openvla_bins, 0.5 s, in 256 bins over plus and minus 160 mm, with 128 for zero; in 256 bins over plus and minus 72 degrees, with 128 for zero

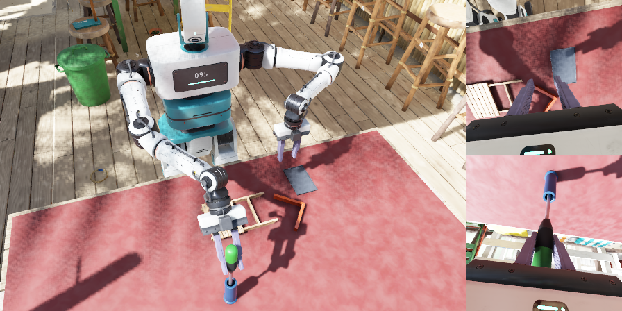R -2 315 1006, 20 97 13, 95 -22 23, 35. L 215 2 1419, -2 70 71, 95 -21 23, 50. Base. Camera 1186, 1 -69 -72

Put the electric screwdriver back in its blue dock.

127 154 154 128 128 128 0 128 128 128 128 128 128 100 128 128 128
